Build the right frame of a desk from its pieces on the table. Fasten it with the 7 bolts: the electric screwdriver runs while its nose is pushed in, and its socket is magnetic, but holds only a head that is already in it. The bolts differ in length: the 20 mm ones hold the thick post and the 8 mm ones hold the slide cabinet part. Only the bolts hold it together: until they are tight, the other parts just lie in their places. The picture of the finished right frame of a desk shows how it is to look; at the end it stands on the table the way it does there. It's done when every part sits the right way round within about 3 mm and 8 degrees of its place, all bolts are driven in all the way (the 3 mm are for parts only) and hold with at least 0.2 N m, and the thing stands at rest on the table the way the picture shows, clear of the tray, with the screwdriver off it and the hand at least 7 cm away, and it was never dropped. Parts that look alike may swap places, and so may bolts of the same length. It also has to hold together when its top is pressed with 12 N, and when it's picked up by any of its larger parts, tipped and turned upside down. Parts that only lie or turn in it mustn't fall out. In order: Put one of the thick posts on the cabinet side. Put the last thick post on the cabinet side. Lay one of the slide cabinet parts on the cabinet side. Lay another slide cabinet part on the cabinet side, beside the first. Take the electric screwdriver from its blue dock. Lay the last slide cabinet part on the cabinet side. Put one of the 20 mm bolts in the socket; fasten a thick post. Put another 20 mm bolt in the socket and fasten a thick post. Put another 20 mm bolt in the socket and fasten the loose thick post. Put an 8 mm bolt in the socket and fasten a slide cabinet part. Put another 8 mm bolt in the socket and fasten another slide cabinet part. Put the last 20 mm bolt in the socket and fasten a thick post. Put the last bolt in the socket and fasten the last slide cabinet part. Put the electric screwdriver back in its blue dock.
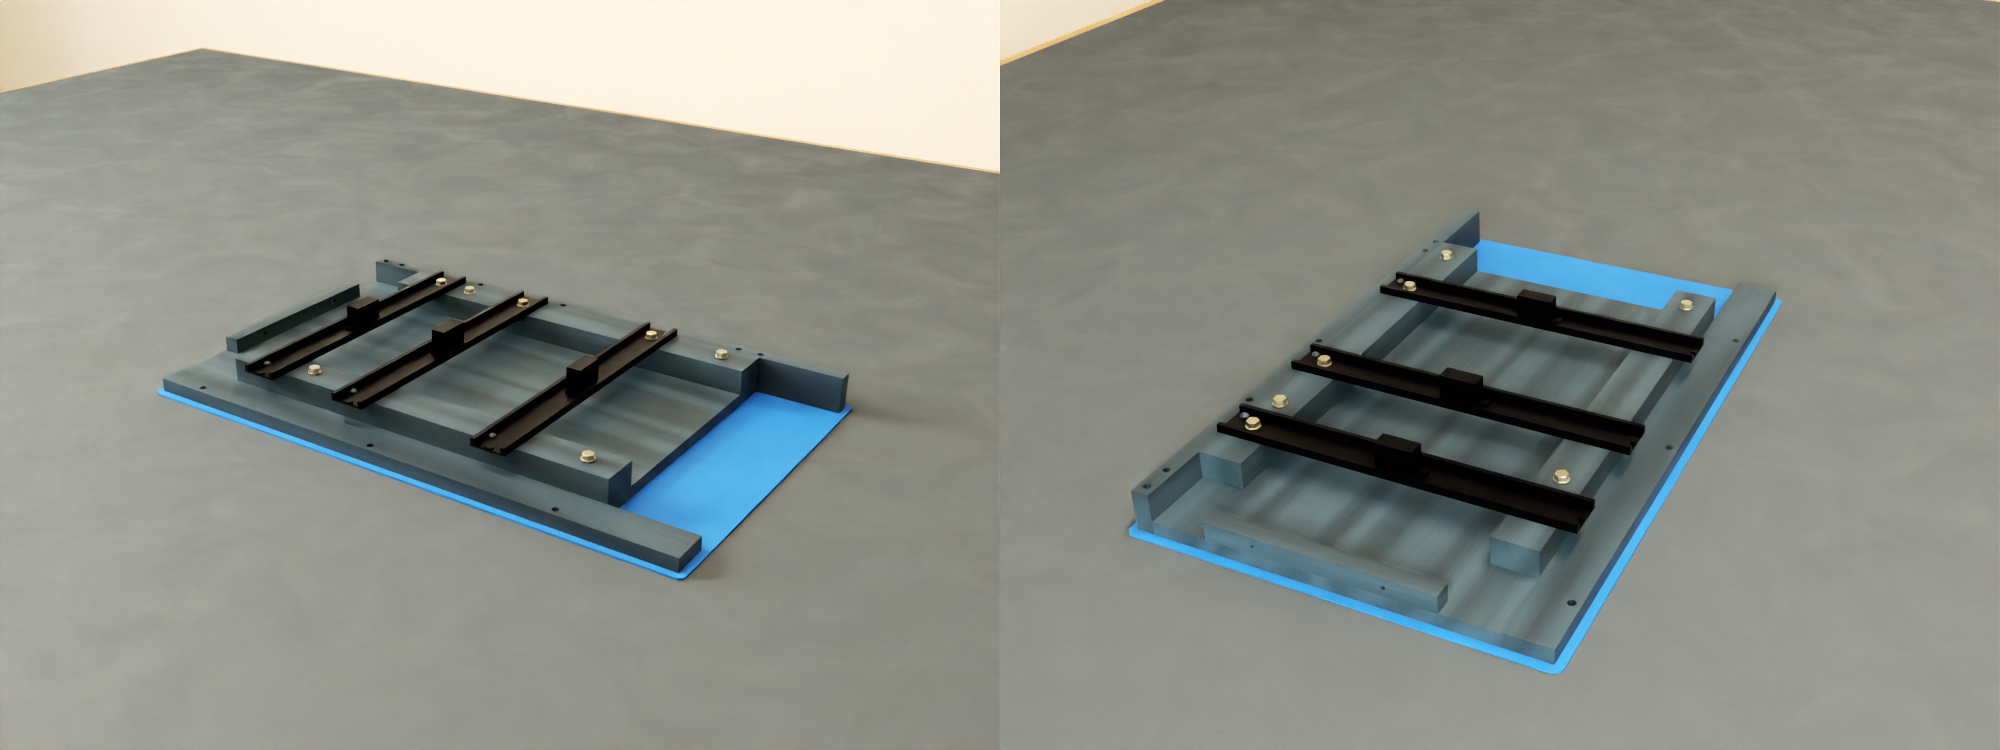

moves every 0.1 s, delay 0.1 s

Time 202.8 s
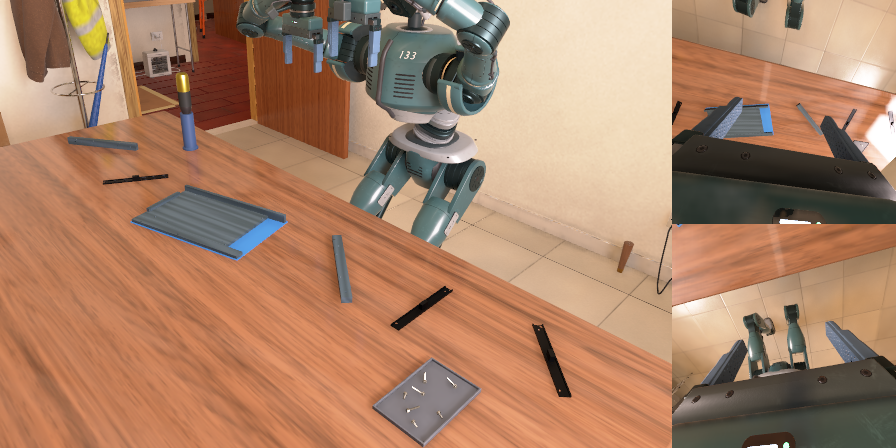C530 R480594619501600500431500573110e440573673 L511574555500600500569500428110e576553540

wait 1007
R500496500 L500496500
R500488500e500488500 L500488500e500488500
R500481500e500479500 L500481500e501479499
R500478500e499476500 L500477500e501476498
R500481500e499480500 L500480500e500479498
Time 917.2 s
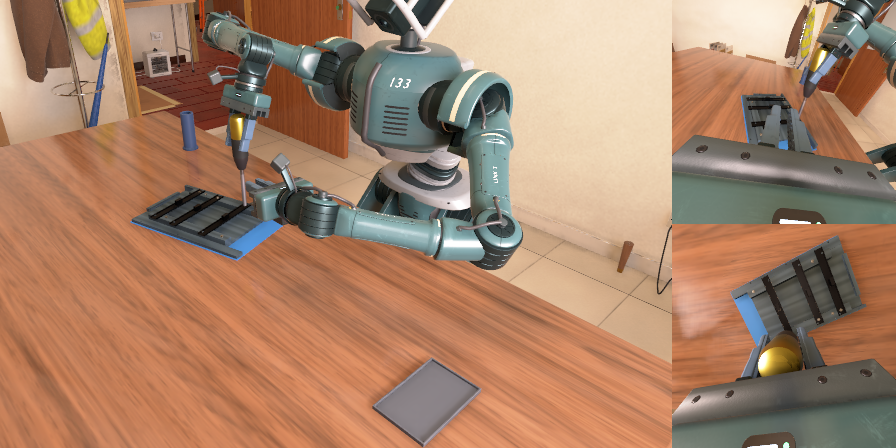C530 R447620539478594475424500565037e427572621 L461620494438512578578499562012e570624450

hold
R500504500
hold
R500505500
hold
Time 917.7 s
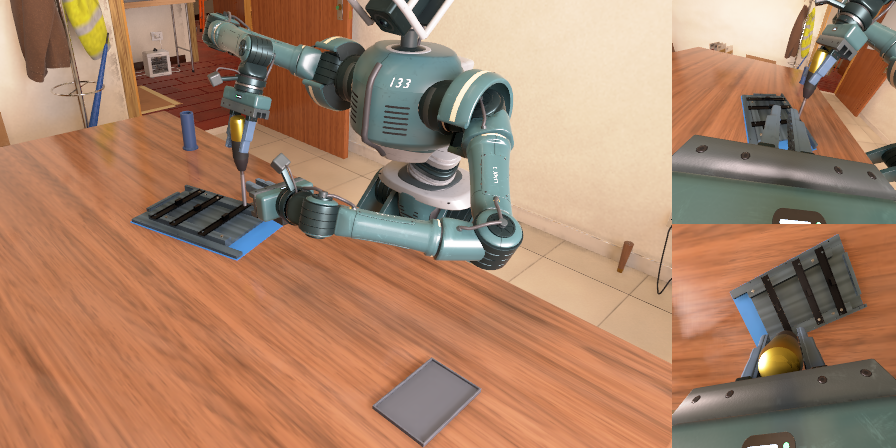C530 R447621539478594475424500565037e427573621 L461620494438512578578499562012e570624450

hold
hold
R500505500
hold
hold
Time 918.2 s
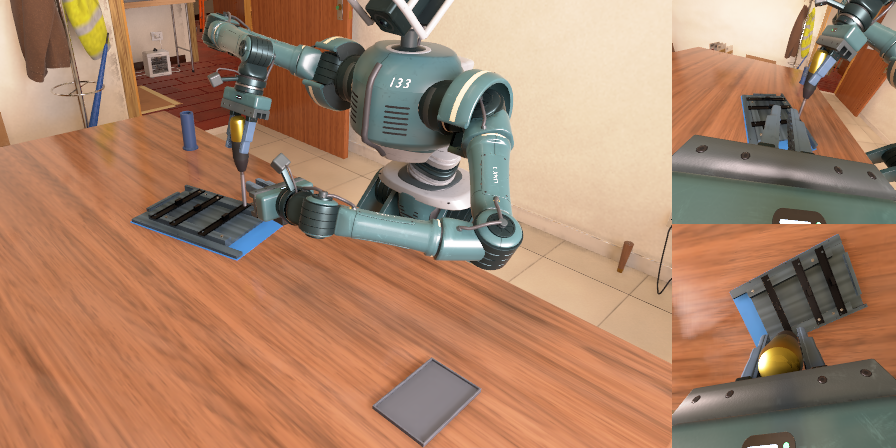C530 R447621539478594475424500565037e427573621 L461620494438512578578500562012e570624450

hold
R500505500
hold
hold
hold
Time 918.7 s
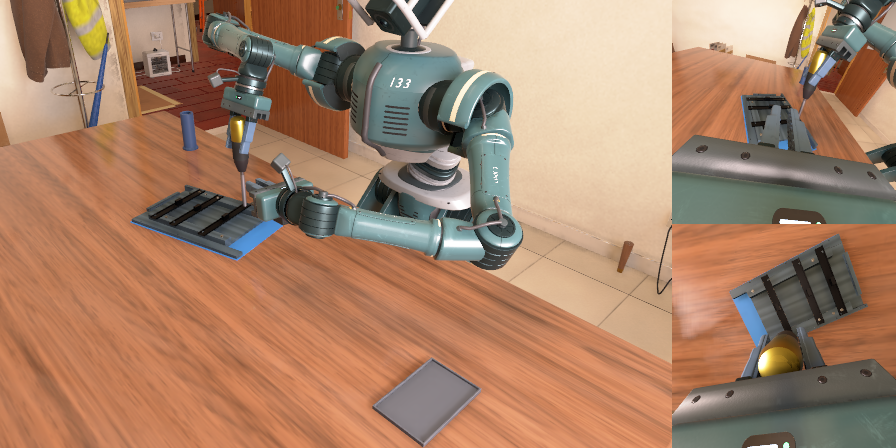C530 R447621539478594475424500565037e427573621 L461620494438512578578500562012e570624450

hold
R500505500
hold
hold
hold
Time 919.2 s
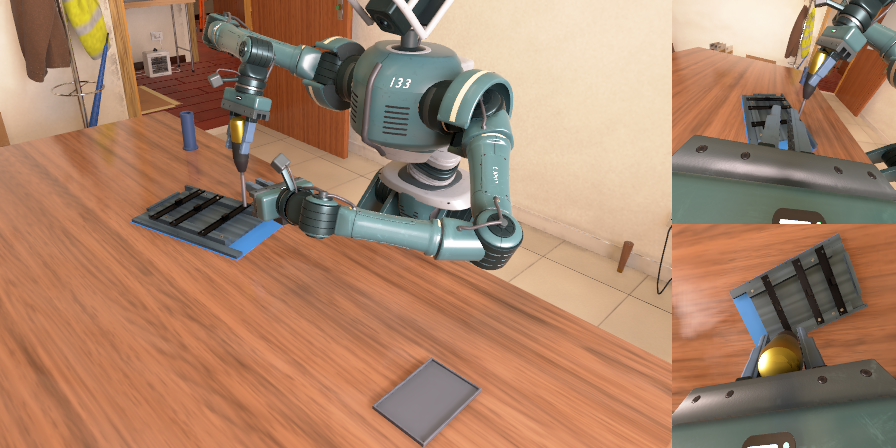C530 R447622539478594475424500565037e427573621 L461620494438512578578500562012e570624450

hold
hold
hold
hold
Re488556488
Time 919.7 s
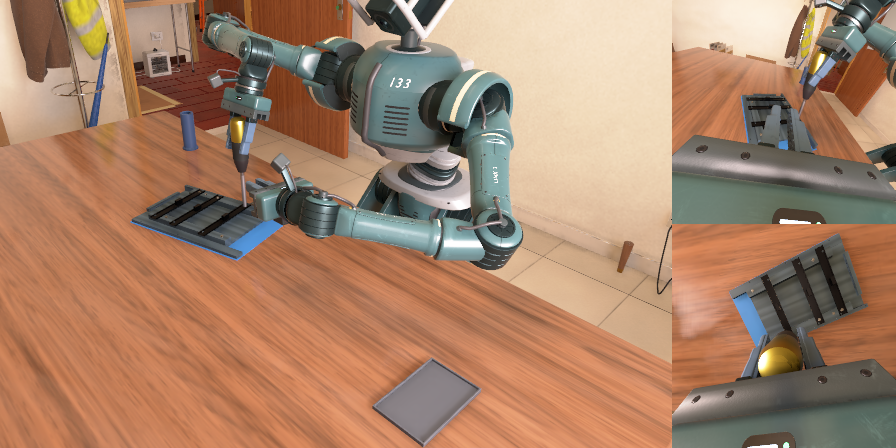C530 R447622539478594475424500565037e427573621 L461620494438512578578499562012e570624450

R500505501
R498505501
hold
R500504500
hold
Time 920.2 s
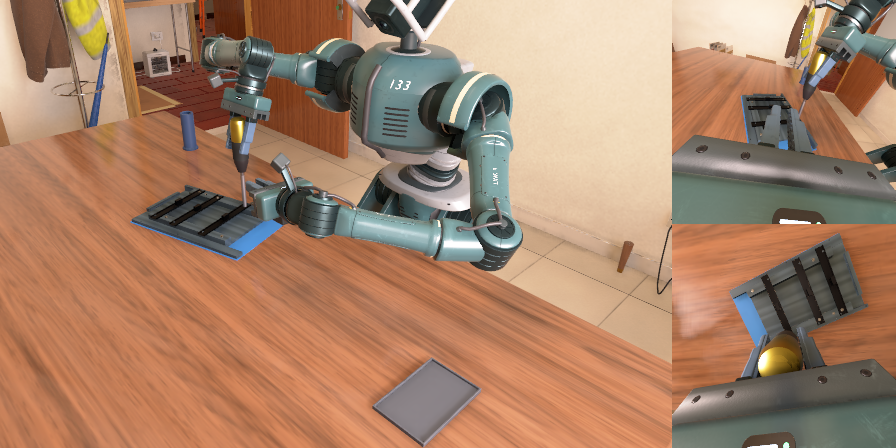C530 R447622539478594474424500565037e424587618 L461620494438512578578500562012e570624450

R500505500
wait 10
R500503500
R500500501
R500496501
R500494501
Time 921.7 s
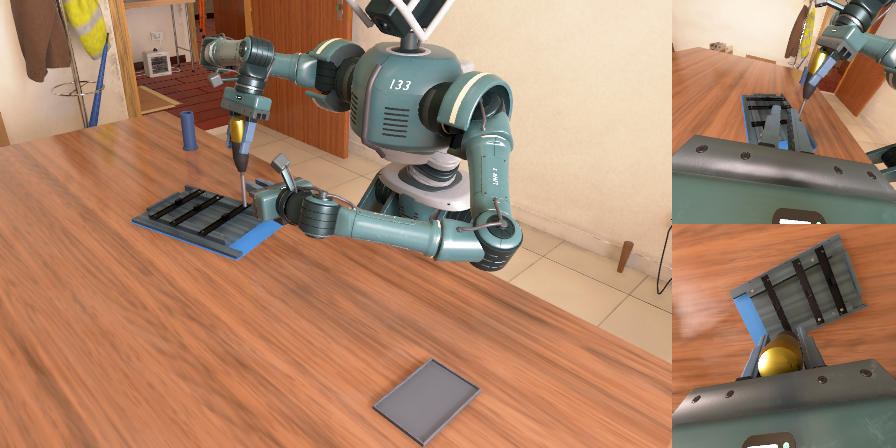C530 R447621539478594474424500565037e424586618 L461620493438512578578499562012e570624450

R500492500
R500490500
hold
R500498500
hold
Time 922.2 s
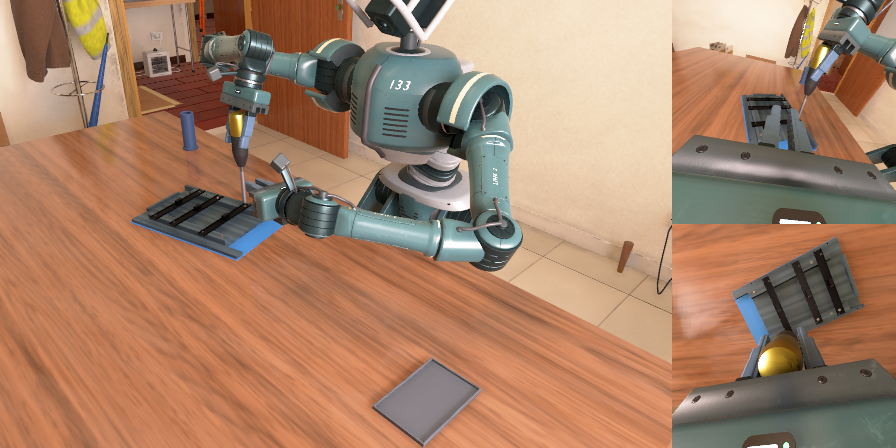C530 R447618539478594474424500565037e424585617 L461620493438512578578499562012e570624450

hold
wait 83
R500496500
R500493500
R501486500
R501479500
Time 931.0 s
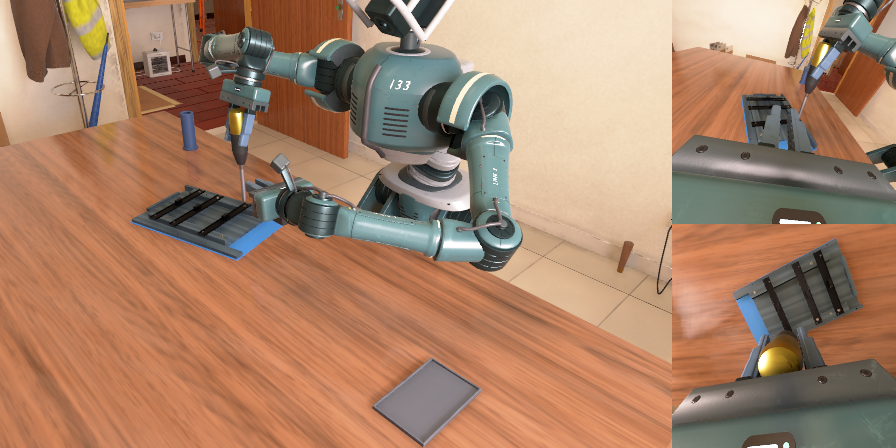C530 R447615539478594474424500565037e424584617 L461620493438512578578499562012e570624450

R501469500
R501461500
R501458501e504478494
R501461502500499501500e506474500
R501469501
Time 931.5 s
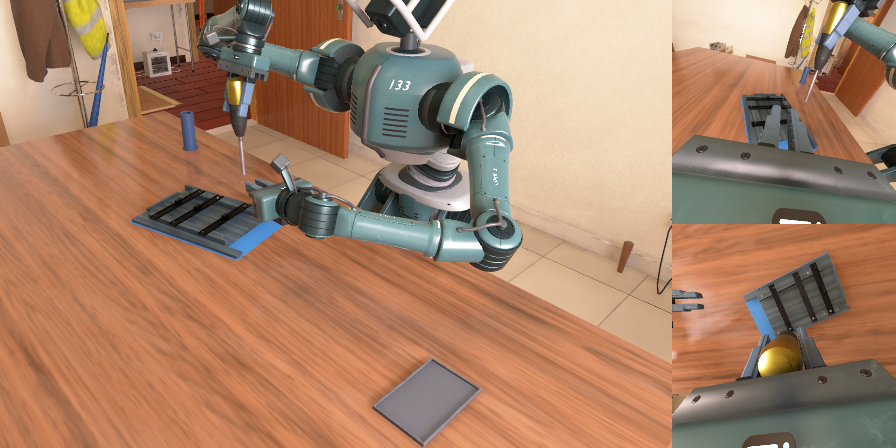C530 R447596539478594474424500565037e426574614 L461620493438512578578499562012e570624450

R501480500e505485502
R500490500
R500496500
R500499500499500500500
hold
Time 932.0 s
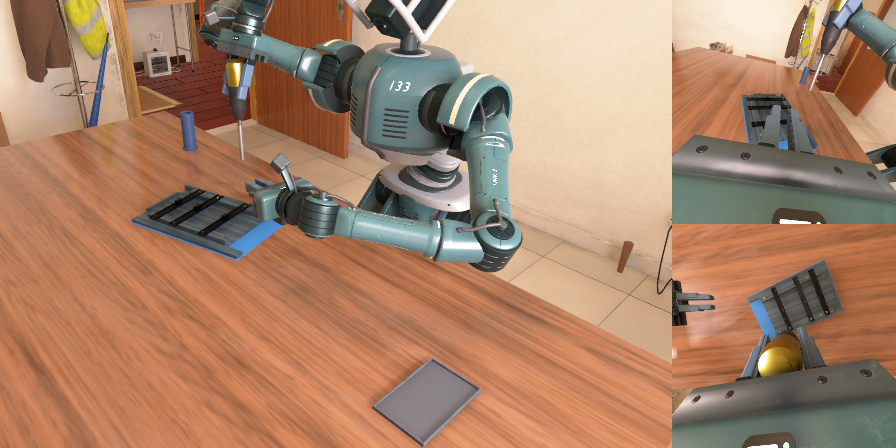C530 R447591539478594474424500565037e427570614 L461620493438512578578499562012e570625450

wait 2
B500499500
B500497500
B500494500
B499491500
B499489500
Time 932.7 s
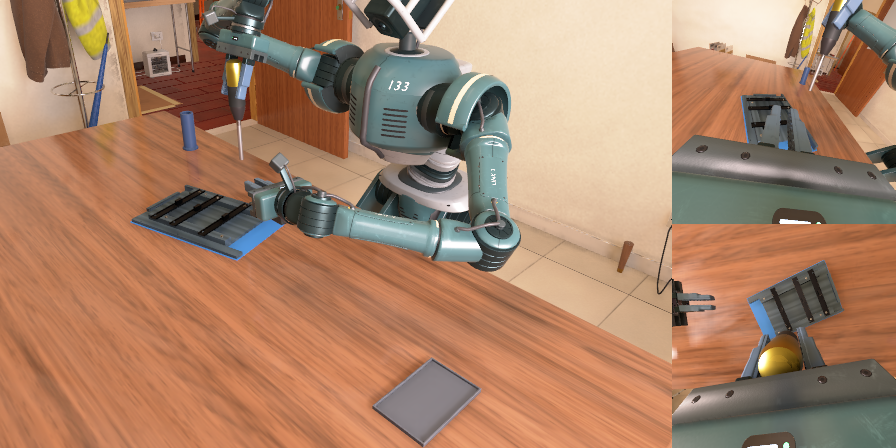C530 R446591540478594474424500565037e425570616 L460620495438512578578499562012e569625452

B499487500
B499485500
B499483501
B499481501
B499478500
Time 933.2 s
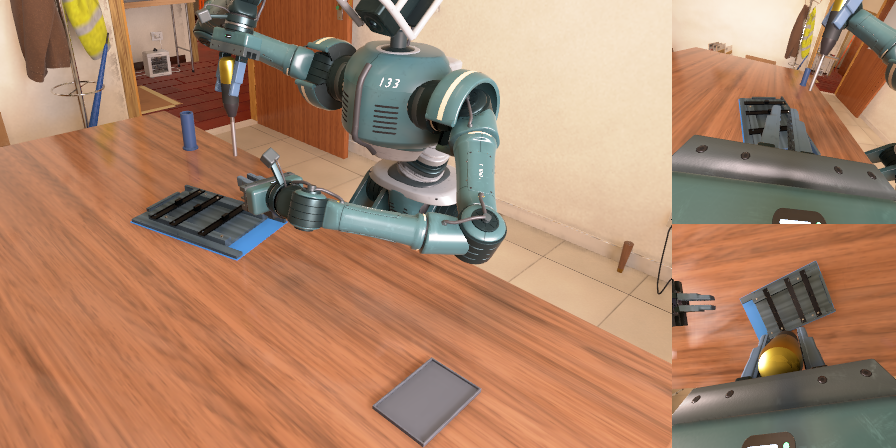C530 R441591547478594473424500565037e420570623 L455620501438512578578499562012e563625459

B499476500
B499474500
B499473501
B498471501
B498469501
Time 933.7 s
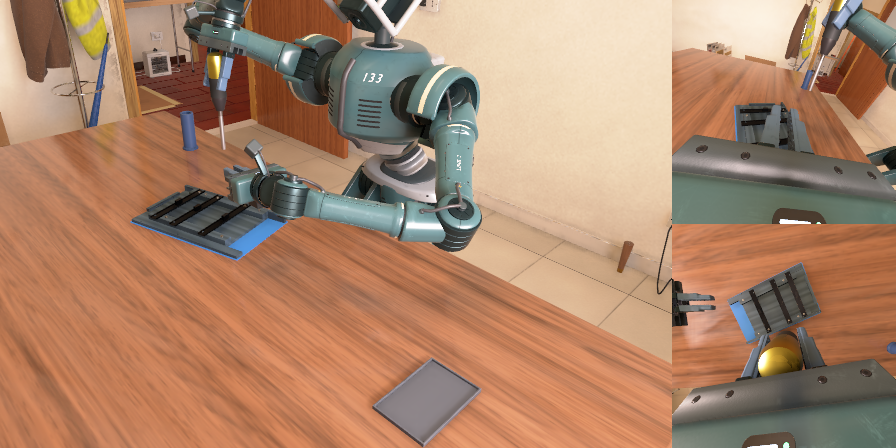C530 R432591557478594473424500564037e410570634 L446620512438512578578499562012e554625470

B498468500
B498467500
B498465500
B498463501
B498463501
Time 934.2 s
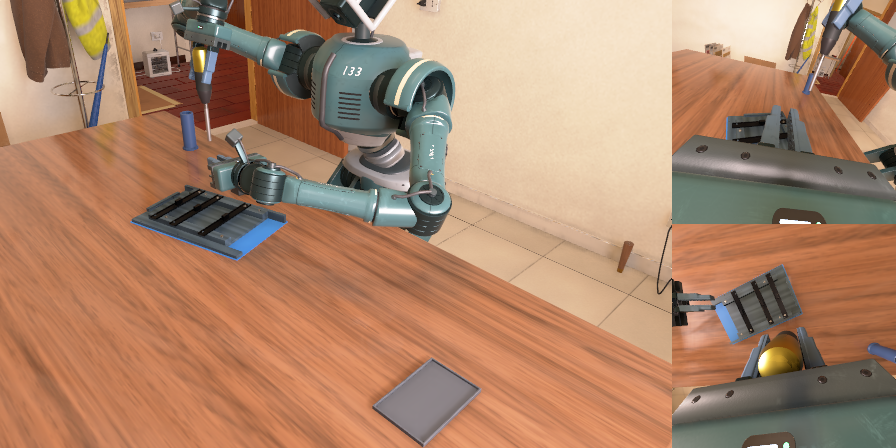C530 R420591571478594473423500564037e398570648 L434620526438512578578499562012e542625484

B498462501
B498462500
B498462500
B498461501
B498460501
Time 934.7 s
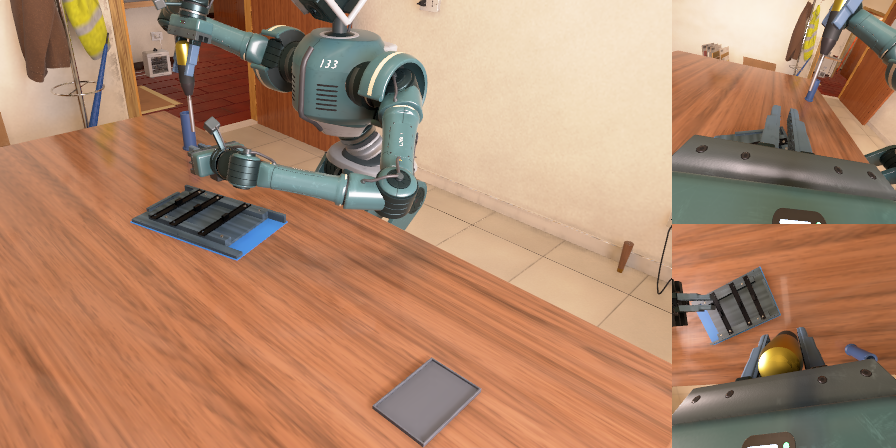C530 R406591587478594473423500564037e384570664 L420620542438512578578499563012e528625501

B498460501
B498461501
B498461501
B497461500
B497462500
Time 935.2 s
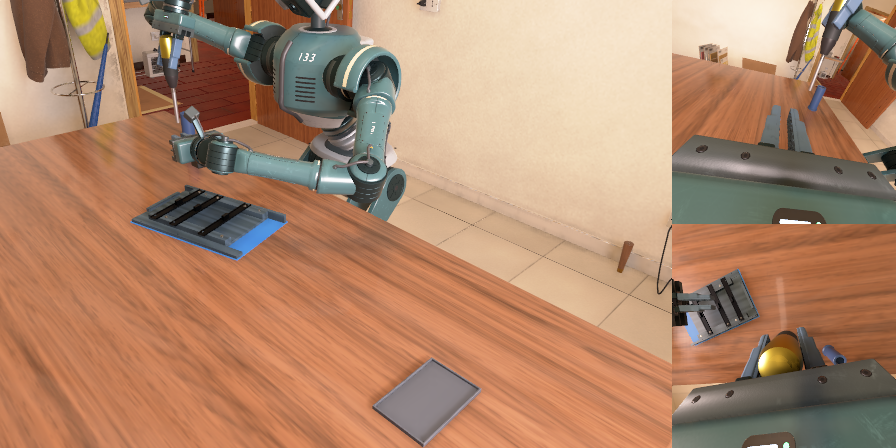C530 R392591603478594473423500564037e369570680 L406620558438512577578499563012e514625517

R501498500 B498463501
B499464501
B498465500
B498465500
B498467501
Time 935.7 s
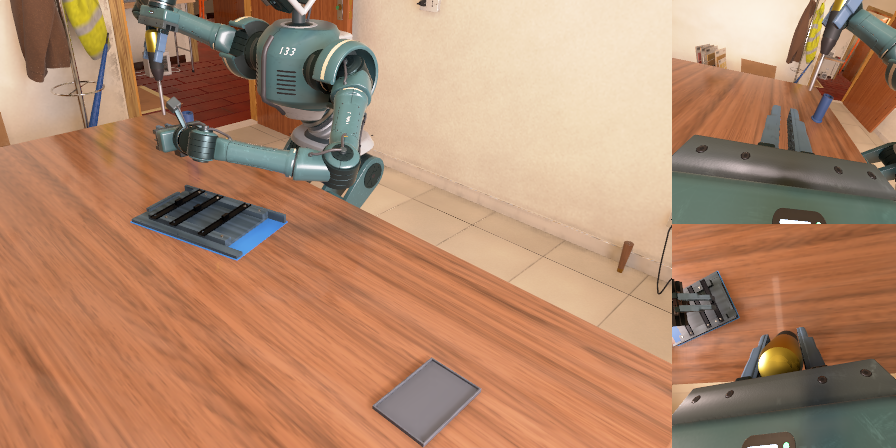C530 R379591619478594473423500564037e356570695 L393620573438512577578499563012e501625533

B498469501
B498470500
B499471500
B499473501
B499475501
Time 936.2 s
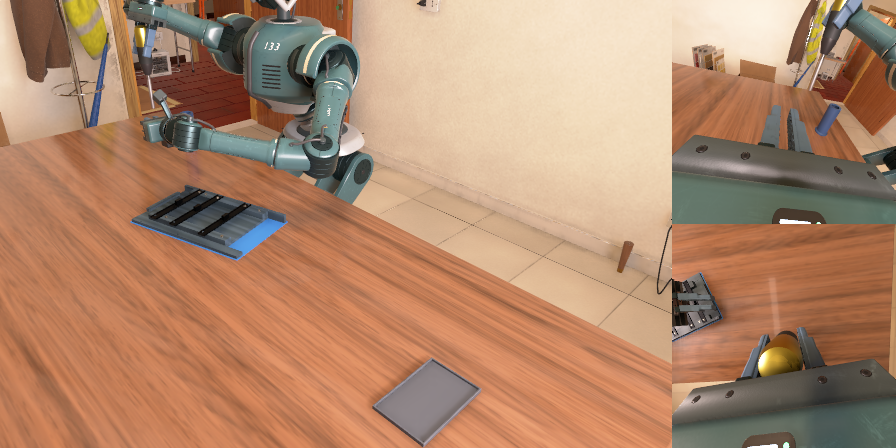C530 R368590631478594473423500564037e345570707 L382620586437512577578499563012e491625545

B498477500
B498480500
B499482500
B500484500
B499486500
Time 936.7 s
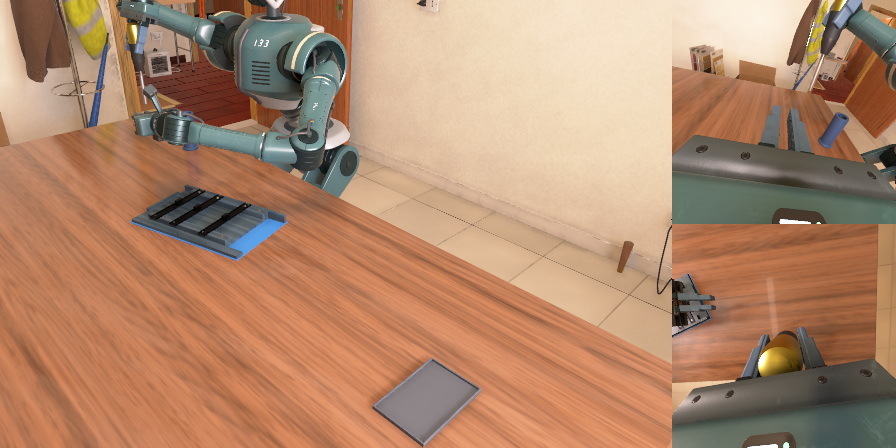C530 R360590640478594473423500564037e338570716 L375620595437512577577499563012e484625553

B499488501
B499490501
B500493500
B500495500
hold
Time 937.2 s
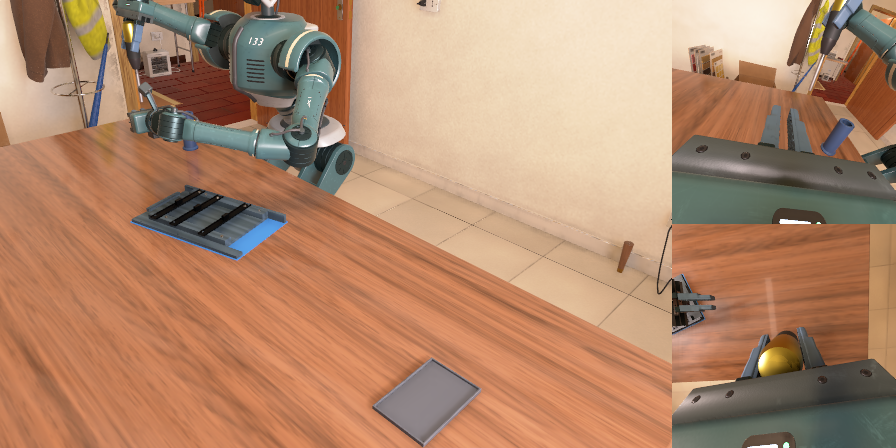C530 R357590644478594473423500563037e335570719 L371620599437512577577499563012e481625557

hold
hold
hold
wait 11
R503499500500502500500
R509499501500505500500e503492497
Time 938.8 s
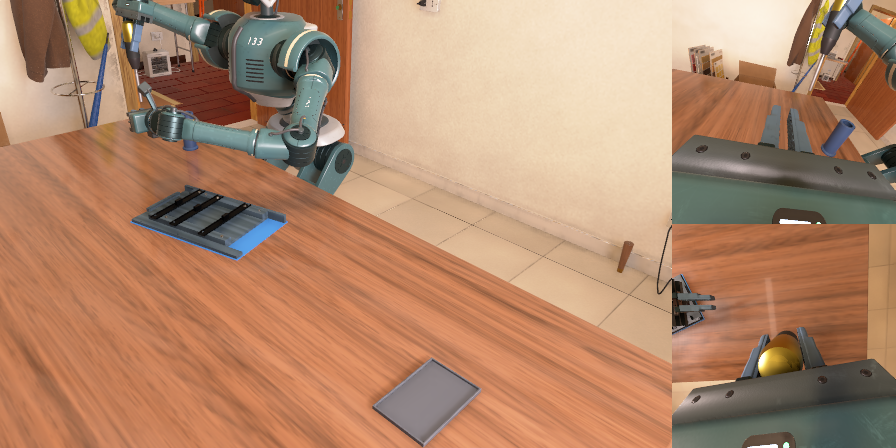C530 R356590644478594473423500564037e335570719 L371620599437512577577499563012e481625557

R518499501501510500500e506482494
R528498501501515499500e510474488
R538498501500521499500e516465483
R544500502500525500500
R545501502500525500500e523463471
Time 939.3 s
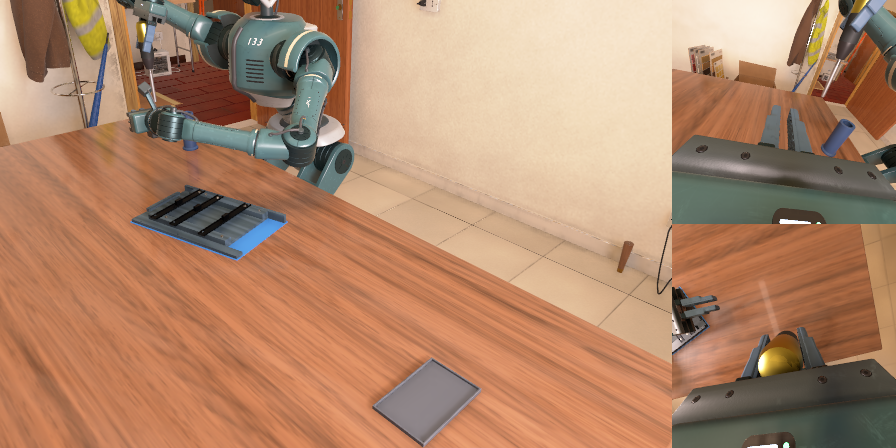C530 R371590644472594481444501583037e341555711 L371620599437512577577499563012e481625557

R542501502500523500500
R532499502500518500500
R522499501500513500500
R511499500499507500500
R504499500
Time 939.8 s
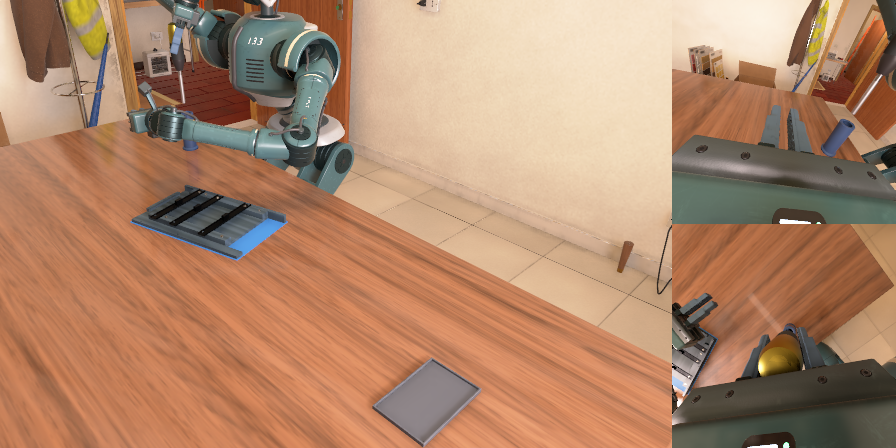C530 R388591645466594491475500597037e351543700 L371620599437512577577499563012e481625557

hold
R500499500500500500500
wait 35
R500500500
R500503500
R499508500
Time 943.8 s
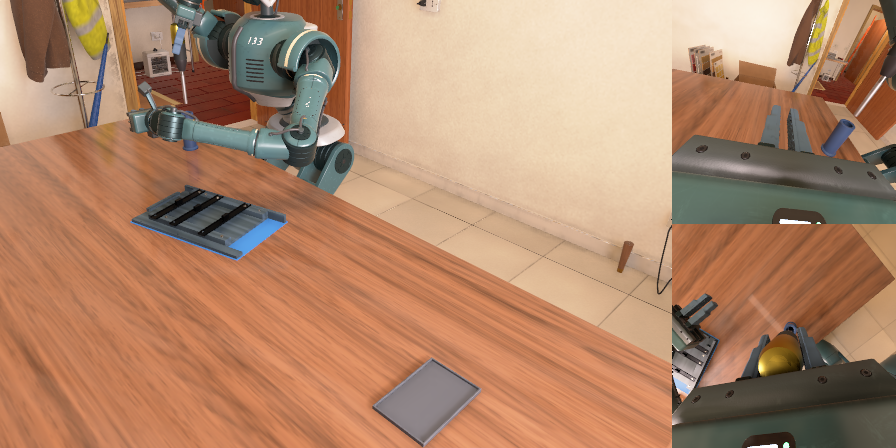C530 R389592645466594491476501597037e351543700 L371620599437512577577499563012e481625557

R498514501
R498520501501501499500
R500526500e496507495
R501530500
R501530500
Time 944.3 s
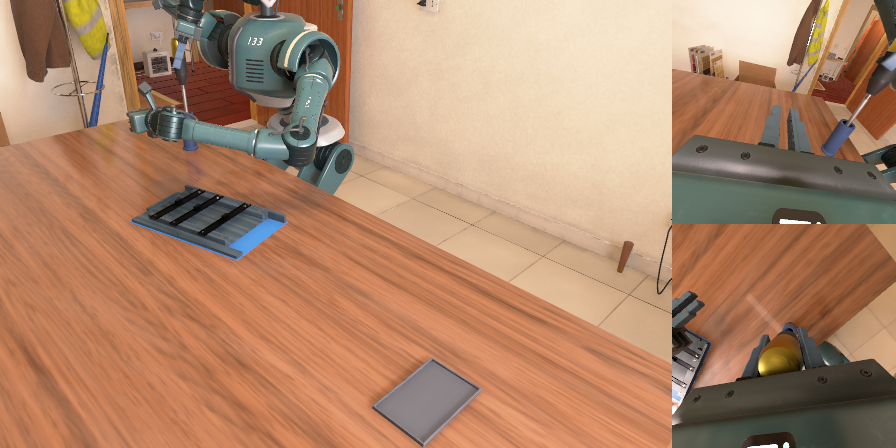C530 R388604645467594492477500597037e348547697 L371620599437512577577499563012e481625557

R501530500
R501531499
R500528499e497507489
R500522500
R500516500
